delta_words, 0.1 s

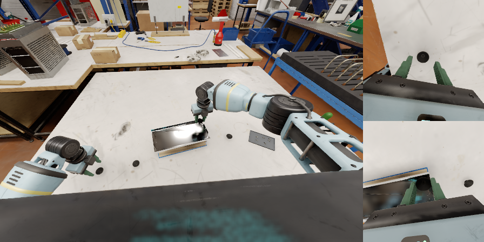R 111 544 474, 0 100 0, 96 1 27, 37. L -429 603 216, 0 100 0, 10 0 100, 56. Base. Camera 664, 0 76 65, 100 0 0

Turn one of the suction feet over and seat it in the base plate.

R down 5 close 10 L right 0 B500500500
